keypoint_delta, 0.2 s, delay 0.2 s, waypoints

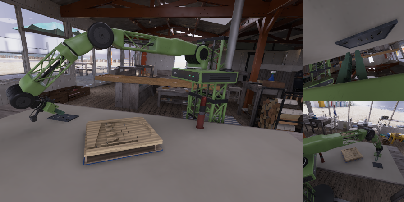R -511 336 841, 32 60 74, -92 0 40, 12. Base. Camera 379, 1 26 96, 100 -5 0

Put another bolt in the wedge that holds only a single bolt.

R492510509503486510502486510 B501500500
